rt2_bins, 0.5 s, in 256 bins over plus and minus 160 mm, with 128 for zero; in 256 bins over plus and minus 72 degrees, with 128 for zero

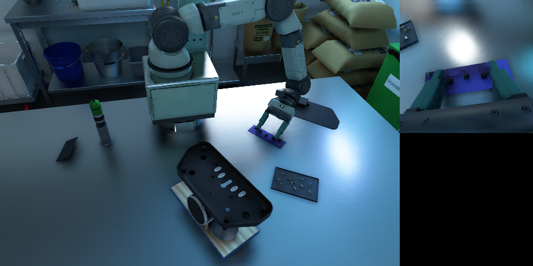R 180 316 784, 50 -66 -56, -80 -60 0, 71. Camera 883 -113 1517, -70 16 -69, 20 98 2

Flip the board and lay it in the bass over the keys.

0 128 128 127 128 128 128 170
